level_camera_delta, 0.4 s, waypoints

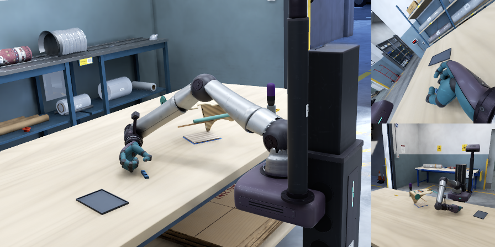R -183 573 1494, 64 26 -73, -75 0 -66, 15, tips 17 26 106, 17 68 107, 7 43 74, -10 40 65, -21 38 58. Base. Camera 622, -2 28 96, 100 6 0

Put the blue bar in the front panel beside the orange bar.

R499496500504500504501t500500500i500500500m500500501r500500501l500501502 B500500500
